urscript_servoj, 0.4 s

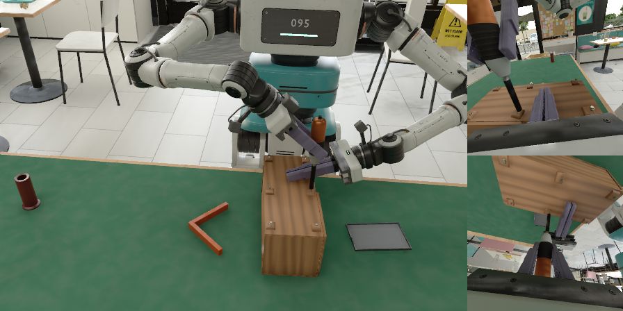R joints 77 30 -73 94 -71 65 137, 448 53 271, -13 71 -69, -98 -18 0, 33. L joints 43 54 -77 110 -43 22 -88, 401 3 152, 16 -94 -29, -99 -17 -1, 2. Torso joints 389. Base. Camera 1275 -68 813, -82 -8 -57, -10 99 1
servoj([1.3414, 0.5207, -1.2720, 1.6334, -1.2344, 1.1389, 2.3908]) # right
rq_move(189) # right
servoj([0.7590, 0.9368, -1.3451, 1.9127, -0.7528, 0.3889, -1.5288]) # left
rq_move(251) # left
set_torso([0.389])
set_base([0.000, 0.000, 0.0000])

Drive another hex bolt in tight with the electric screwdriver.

servoj([1.3393, 0.5180, -1.2808, 1.6283, -1.2434, 1.1411, 2.3887]) # right
rq_move(209) # right
servoj([0.7782, 0.9360, -1.3763, 1.9041, -0.7746, 0.3825, -1.5038]) # left
rq_move(243) # left
set_torso([0.388])
